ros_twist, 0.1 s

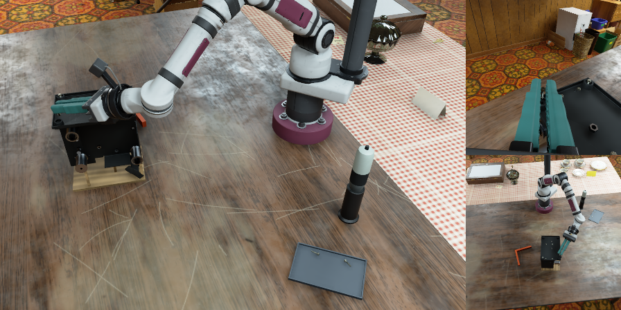R 468 -404 242, 11 -95 -30, -99 -11 -2, 6. Camera 1024 250 795, -68 -31 -66, -42 91 1

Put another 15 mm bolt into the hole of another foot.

twist: {linear: {x: 0.003, y: -0.015, z: -0.052}, angular: {x: 0.00, y: 0.00, z: 0.00}}
gripper: {position: 0.000}
